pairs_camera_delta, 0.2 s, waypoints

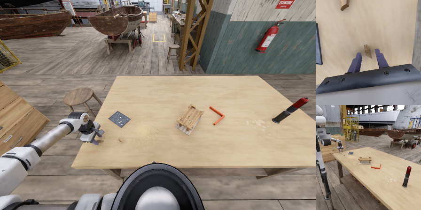R -381 220 670, 0 69 72, -7 72 -69, 40. Base. Head 0 46. Camera 674, 0 -69 -72

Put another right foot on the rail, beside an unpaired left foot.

position x=+0 y=+6 z=+6 rotation rx=+0.0 ry=-0.3 rz=-0.2 grip=-8 | base forward=+0 left=+0 turn_left=+0.0 | head pan=-0.7 tilt=+0.8
